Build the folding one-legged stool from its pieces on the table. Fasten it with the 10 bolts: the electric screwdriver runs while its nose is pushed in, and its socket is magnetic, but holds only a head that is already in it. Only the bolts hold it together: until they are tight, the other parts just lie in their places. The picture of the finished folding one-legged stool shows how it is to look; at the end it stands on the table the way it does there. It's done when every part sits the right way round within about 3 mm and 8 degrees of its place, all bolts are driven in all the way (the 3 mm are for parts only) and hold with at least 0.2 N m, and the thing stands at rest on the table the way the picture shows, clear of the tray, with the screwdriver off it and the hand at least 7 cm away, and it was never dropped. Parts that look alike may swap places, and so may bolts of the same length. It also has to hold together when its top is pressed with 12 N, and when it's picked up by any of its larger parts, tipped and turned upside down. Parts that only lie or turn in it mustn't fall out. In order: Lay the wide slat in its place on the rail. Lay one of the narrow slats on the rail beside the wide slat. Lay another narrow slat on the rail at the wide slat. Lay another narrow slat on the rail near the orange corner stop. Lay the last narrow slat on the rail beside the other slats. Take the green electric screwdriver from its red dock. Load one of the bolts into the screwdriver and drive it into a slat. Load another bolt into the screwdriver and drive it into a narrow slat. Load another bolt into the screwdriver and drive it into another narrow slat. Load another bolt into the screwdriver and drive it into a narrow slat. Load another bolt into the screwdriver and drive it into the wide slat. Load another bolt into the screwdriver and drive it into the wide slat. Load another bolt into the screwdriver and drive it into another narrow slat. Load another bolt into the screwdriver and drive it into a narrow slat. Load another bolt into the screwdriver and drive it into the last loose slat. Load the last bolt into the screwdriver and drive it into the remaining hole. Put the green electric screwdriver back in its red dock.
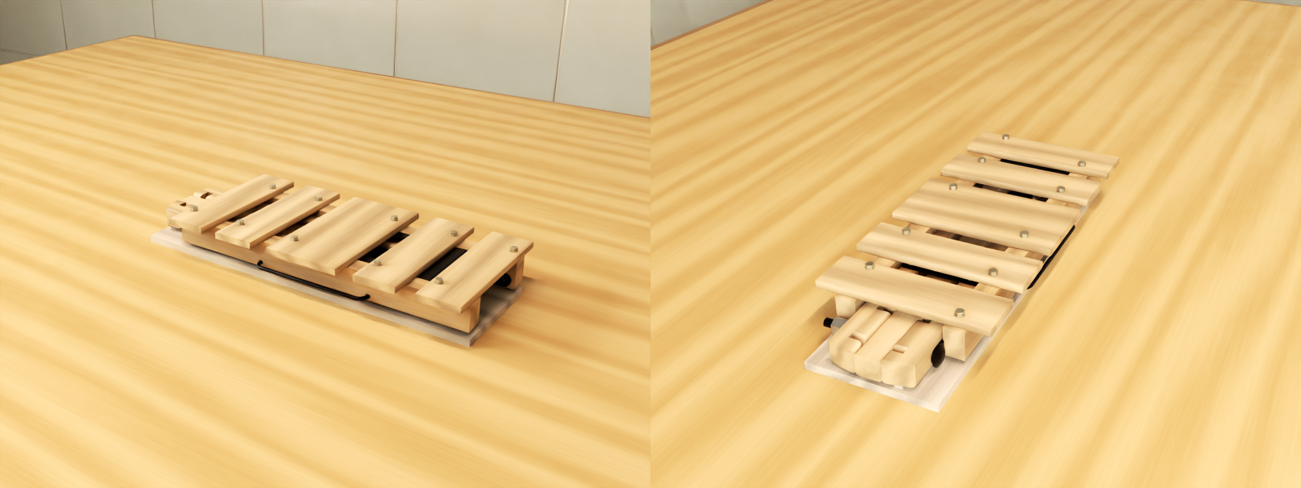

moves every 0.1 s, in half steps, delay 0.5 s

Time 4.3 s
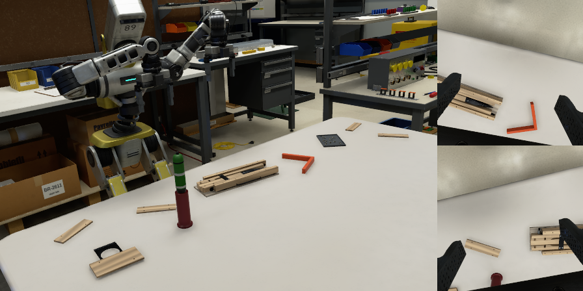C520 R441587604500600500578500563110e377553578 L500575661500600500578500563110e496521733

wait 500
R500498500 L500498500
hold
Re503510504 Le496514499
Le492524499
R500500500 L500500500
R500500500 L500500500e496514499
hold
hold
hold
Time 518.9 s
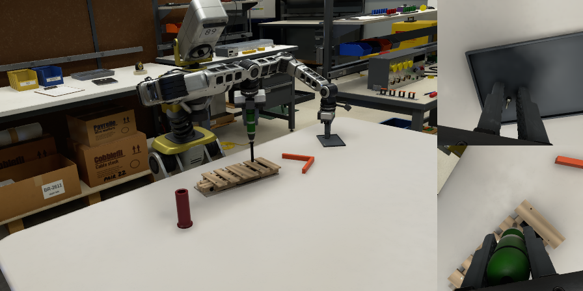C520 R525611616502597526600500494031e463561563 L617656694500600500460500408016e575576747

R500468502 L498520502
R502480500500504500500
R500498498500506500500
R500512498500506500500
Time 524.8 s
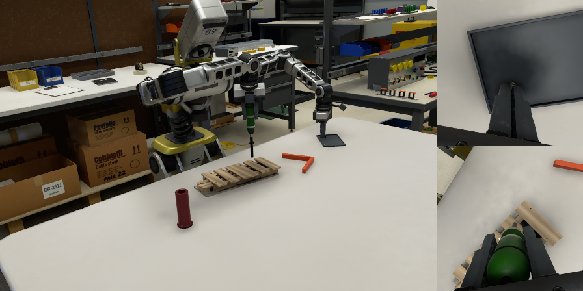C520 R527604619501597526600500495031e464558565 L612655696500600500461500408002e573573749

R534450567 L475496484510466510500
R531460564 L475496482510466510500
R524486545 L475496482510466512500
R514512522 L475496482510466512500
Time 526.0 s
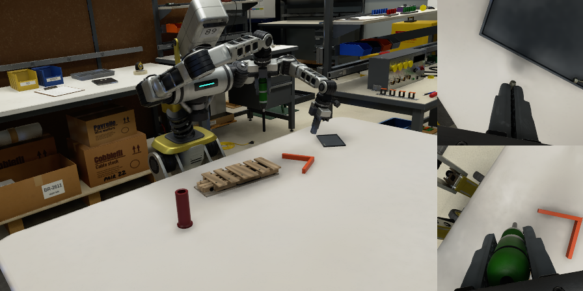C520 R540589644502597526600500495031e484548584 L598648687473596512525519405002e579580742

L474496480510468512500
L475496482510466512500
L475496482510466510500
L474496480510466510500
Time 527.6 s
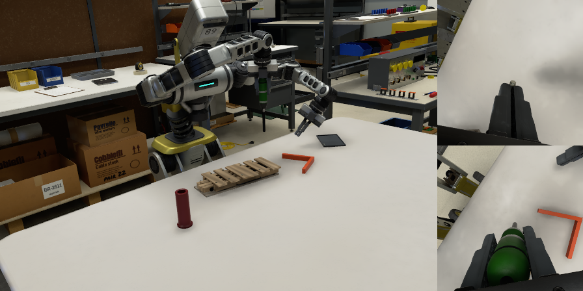C520 R540589644502597526600500495031e484548584 L576644670438579497577560477002e582586736

L475492482528480511500
L475492484528482511500
L475492484531482513500
L475494484531482513500
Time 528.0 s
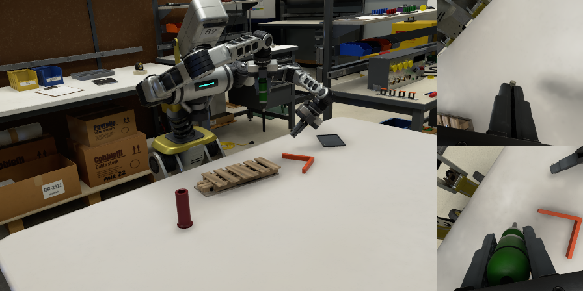C520 R540589644502597526600500495031e484547584 L571643666432574499574568503002e584588733

L475494484531484513500
L475494482531484513500
L475494482531484513500
L477494484531484513500
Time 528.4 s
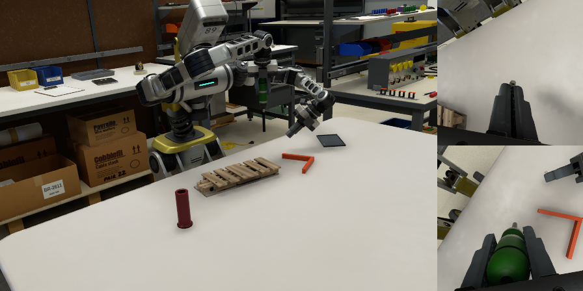C520 R540589644502597526600500495031e484547584 L565641662425566505564570532002e586591728

L477492484531484513500
L475492484531484513500
L477492484531484513500e506506479
L477492482531484513500
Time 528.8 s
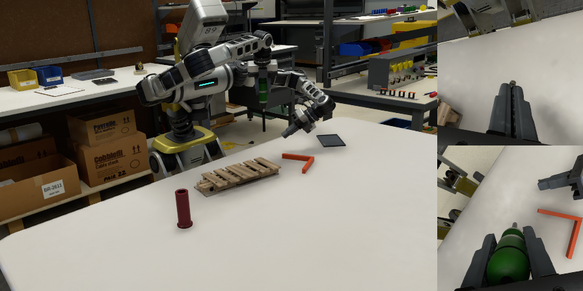C520 R540589644502597526600500495031e484547584 L560640659419558510554566552002e587595722

L477492482530484511500
L475492482530484511500
R498500500 L477492482531484513500
L477492482531484515500
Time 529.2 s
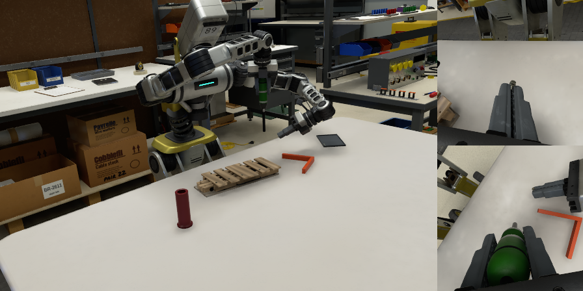C520 R540589644502597526600500495031e484548584 L554638655412546512539555574002e588597718

L477494482531484513500
L477494482531484513500
L477494482531484513500
L479494481531484513500
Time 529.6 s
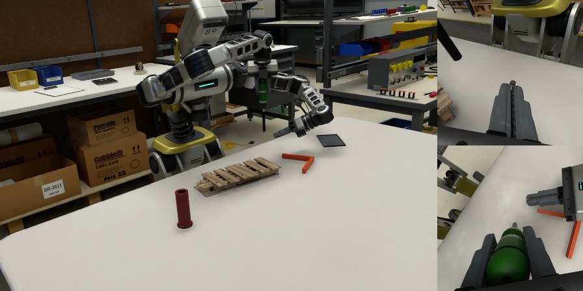C520 R540589644502597526600500495031e484548584 L550636651408537511527541587002e588599714

L479494483530484511500
L481494483526486510500
L485496486520490509500
L492496489513494506500
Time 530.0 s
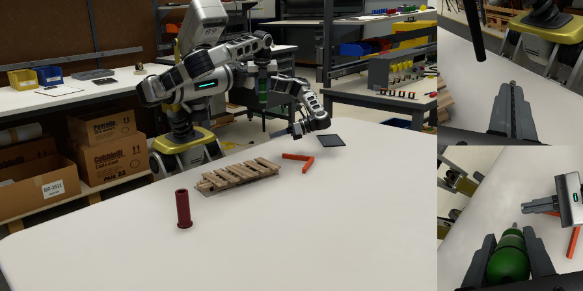C520 R540589644502597526600500495031e484548584 L544635647403524507511519598002e588601712

L497498494507496503500
hold
hold
hold
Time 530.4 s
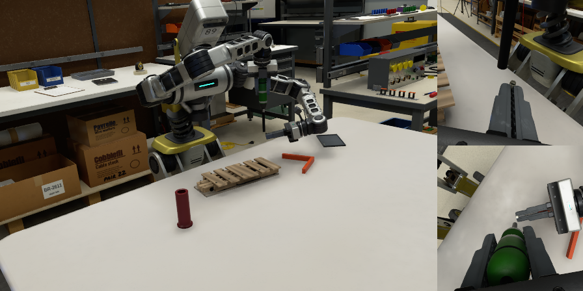C520 R540589644502597526600500495031e484548584 L541634644401517502503503600002e588603711

hold
hold
hold
hold
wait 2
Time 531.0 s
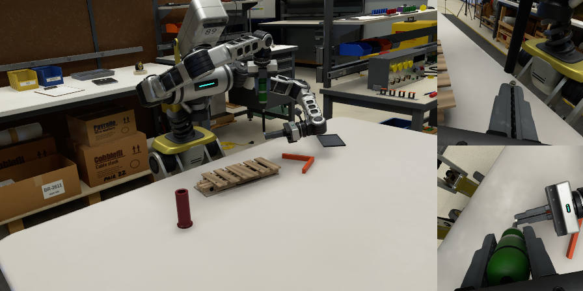C520 R540589644502597526600500495031e484548584 L541634643401515501501500600002e587603711

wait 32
R503500506
R506502509
R506504509
R503504506
R502504502
hold
R500502500
R500502500
R500502500
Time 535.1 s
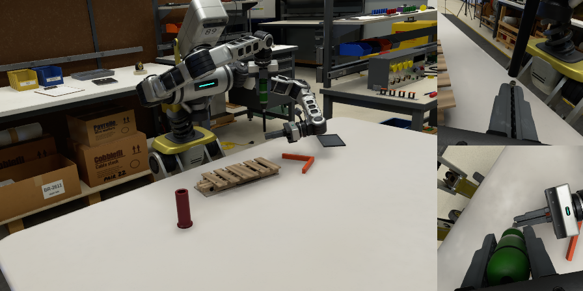C520 R541590645502597526600500495031e485548586 L541634643401515501501500600002e587603711

R500502500
hold
hold
hold
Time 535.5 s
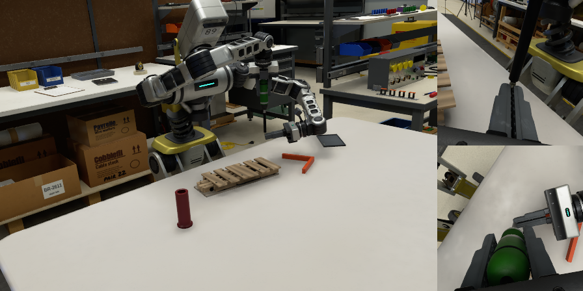C520 R541591646502597526600500495031e485549585 L541634643401515501501500600002e587603711

hold
hold
hold
hold
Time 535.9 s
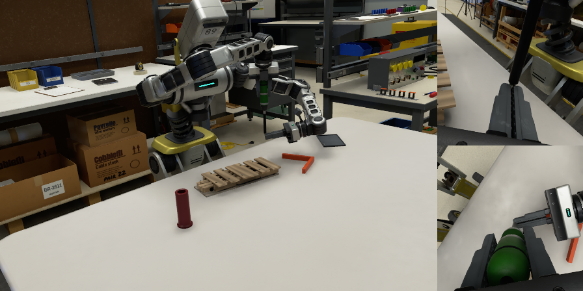C520 R541592646502597526600500495031e485549585 L541634643401516501501500600002e587603711

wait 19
R496500499e494494499
R496500499500506500500
R498500500500520500500
R502500500500532502500
R506500499500538502500
R508500499500540502500
R506500499500540500500
R504500499500538498500
R504500499500538498500
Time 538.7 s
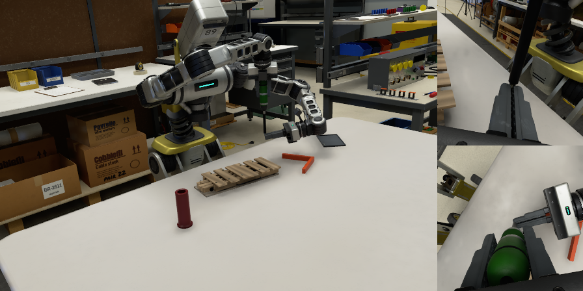C520 R541592645506597526598499482031e483547585 L540634643401516501501500600002e588603711

R504500499500540500500
R504500499500540500500
R504500497500538498500
R504500497500538498500
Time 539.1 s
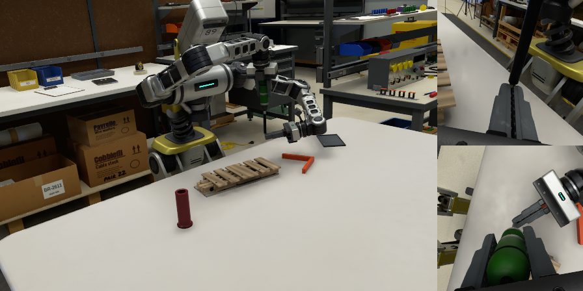C520 R542592645512597523589500454031e481543585 L541634643401516501501500600002e588603711

R504498497500540498500e488470512
R504498497500540498500
R502496498500538498500
R502498498500538498500
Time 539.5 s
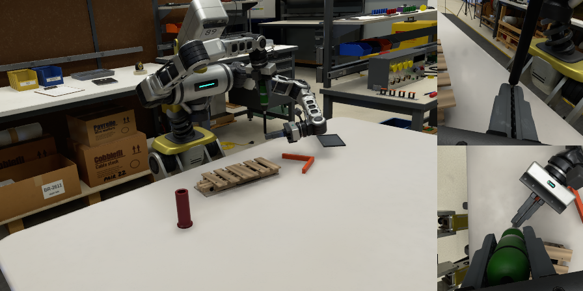C520 R543592645518597519572500431031e479539586 L541634643401516501501500600002e588603711

R502498498500538498500
R502498498500540498500
R502498498500532498500
R500498498500510498500
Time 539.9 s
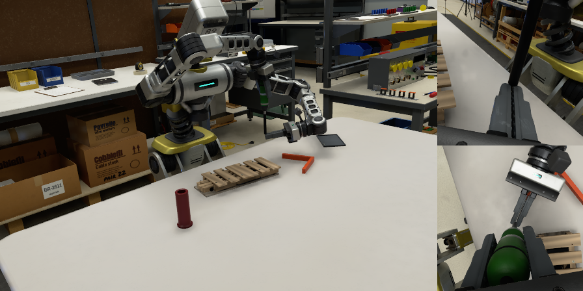C520 R543592644522597514552500415031e477534589 L541634643401515501501500600001e587603711

R500498500500494500500
R500498498500496500500
hold
R500498498500502498500
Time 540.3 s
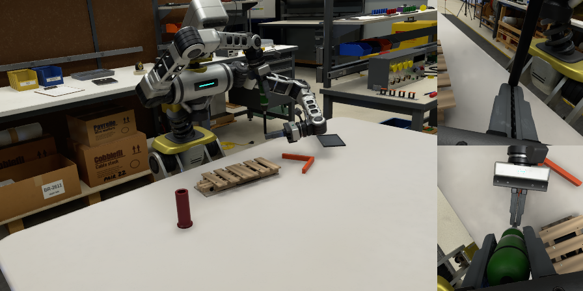C520 R543592644525597507526500403031e476530593 L541634643401515501501500600001e587603711

hold
hold
hold
hold
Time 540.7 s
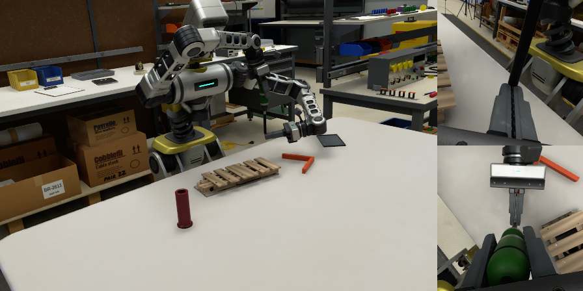C520 R543592644525597507526500403031e476530592 L541634643401515501501500600001e587603711

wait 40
L498500500500500500515
L498500500500500500513
hold
hold
R500496500 L504500501
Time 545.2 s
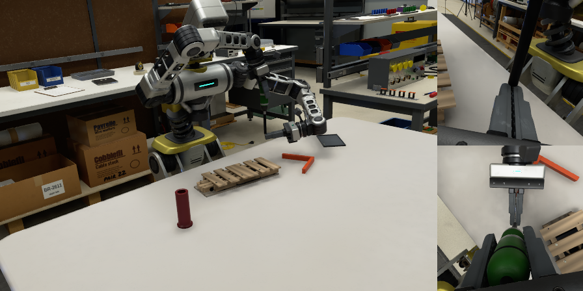C520 R543592644525596507525500403031e476530592 L541634643401515501501500600001e587603711

R498484490 L523502502500500498500
R498472476 L543502503495502495500
R497484446 L552504507486508488500
R496508416 L553506513479512483500
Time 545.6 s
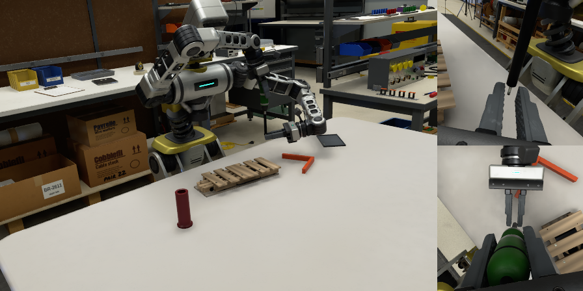C520 R543592643526596506525500403031e476530592 L540634643401515501501500600014e587603711

R495526399 L547508514476514480500
R496530397e465526447 L541508515474514476506
R495530397 L537508516474514476500e505478507
R493528402 L537508514474514478500
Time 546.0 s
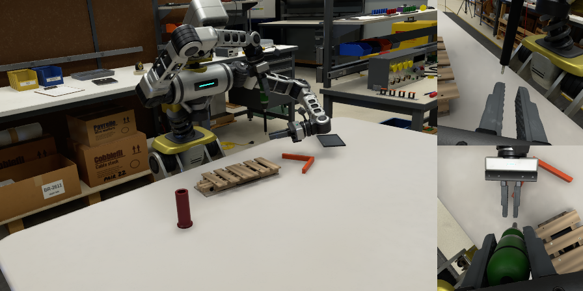C520 R543589638526596506525500403031e473530589 L548634644402520502503505600014e588602710

R493530414 L537510514474514478500
R496532432 L539510516474512476500
R499534460 L539510516474514476500
R501532482 L539510516474516478500
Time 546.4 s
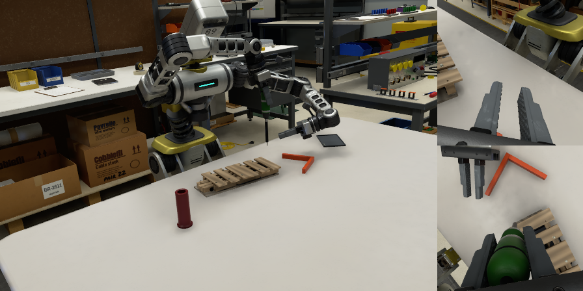C520 R542595616526596507525500403031e465536577 L557636647407536506515522596020e589599711

R501520494 L539508516476516478500
L541506515476516478500
L541508515476518478500
L541508515478520477500
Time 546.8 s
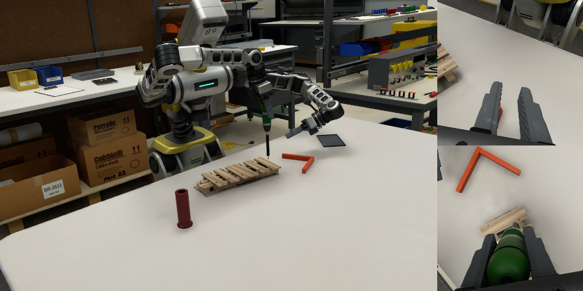C520 R541602601526596507525500403031e461542570 L565638651415552506529537588020e589596714

L541508515478522477500
L541508515480522479500
L541508515480522479500
L541506515482524479500
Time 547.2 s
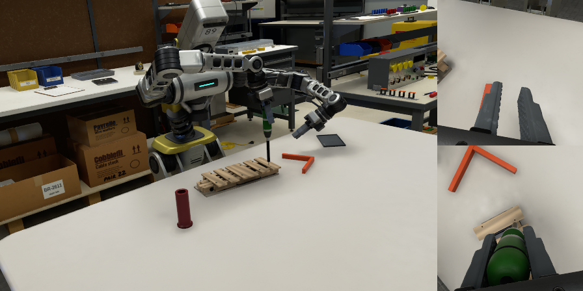C520 R541605600526596506525500403031e461543570 L574640654425566505546546576020e589593717

L542504517482526477500
L543506517484526478500
L543506515486526478500
L541506513486526478500
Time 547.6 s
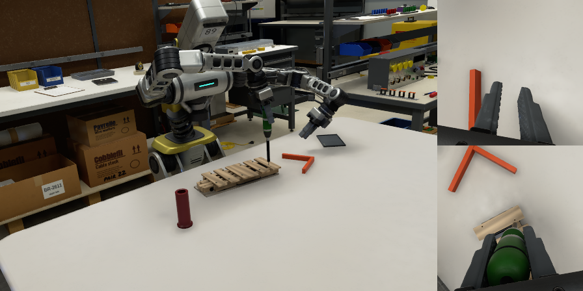C520 R541605600526596506525500403031e461543570 L583641657438578505565548560020e588591720

L539506516486528478500
L542508517486528478500
L541508515488528478500
L541506515488526478500
